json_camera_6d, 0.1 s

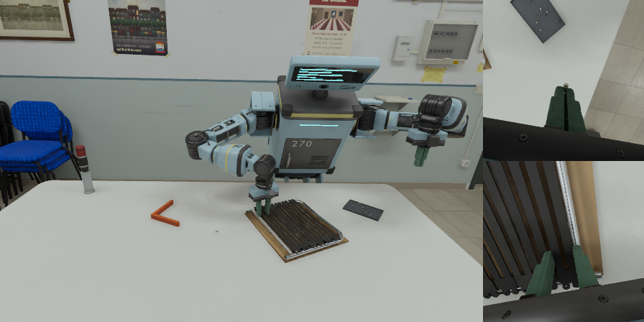R 87 207 1129, 0 92 40, -90 17 -39, 27. L 645 7 1011, -2 92 38, 100 1 3, 2. Base. Camera 654, 2 -92 -38
{"right": {"position": [0.087, 0.207, 1.129], "rotation": [0.426, 0.364, -0.828, -0.905, 0.169, -0.391], "gripper": 0.027}, "left": {"position": [0.645, 0.007, 1.011], "rotation": [-0.023, -0.384, 0.923, 0.999, 0.013, 0.030], "gripper": 0.002}, "base": [0.000, 0.000, 0.000]}

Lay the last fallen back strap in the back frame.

{"right": {"position": [0.087, 0.208, 1.130], "rotation": [0.426, 0.364, -0.828, -0.905, 0.166, -0.392], "gripper": 0.042}, "left": {"position": [0.646, 0.007, 1.011], "rotation": [-0.023, -0.384, 0.923, 0.999, 0.013, 0.030], "gripper": 0.000}, "base": [0.000, 0.000, 0.000]}
